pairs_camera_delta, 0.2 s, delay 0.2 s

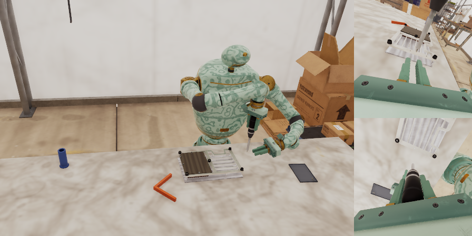R 389 45 1530, -5 87 49, -70 -38 60, 34. L 430 186 1616, -96 28 -9, -24 -56 80, 14. Base. Camera 1013, 4 -87 -49

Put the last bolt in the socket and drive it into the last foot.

R: position x=-30 y=+36 z=-62 grip=-34 | L: position x=+74 y=+26 z=-21 rotation rx=+23.2 ry=+1.3 rz=-18.8
